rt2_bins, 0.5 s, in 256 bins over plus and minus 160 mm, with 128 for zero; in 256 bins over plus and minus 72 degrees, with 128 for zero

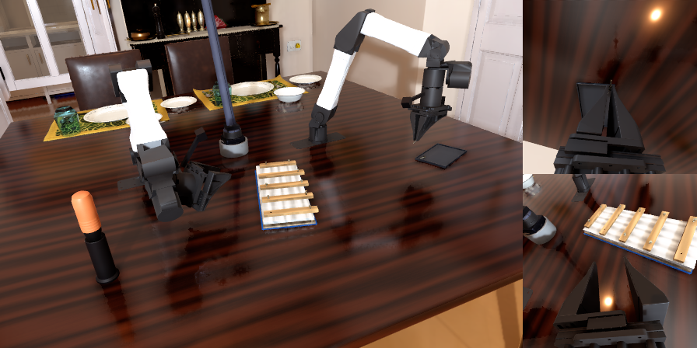R 326 -129 99, -31 81 -50, 94 34 -3, 45. L 368 461 88, 10 -9 -99, -98 -19 -8, 6. Camera 1188 -324 542, -84 29 -46, 36 93 -7

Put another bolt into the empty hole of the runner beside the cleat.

0 128 128 128 128 128 128 103 122 37 124 161 131 85 255
